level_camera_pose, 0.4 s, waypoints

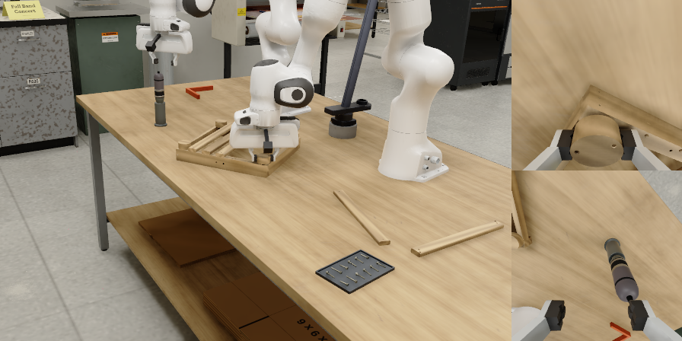R -307 407 1950, 0 100 0, -95 0 33, 58. L 38 602 1553, 0 100 1, -100 0 -10, 40. Camera 658, 1 38 92, 100 -3 0
R423602737500600500405500533058 L510651638500600501400500490040

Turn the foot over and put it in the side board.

L510652638500600501400500490054
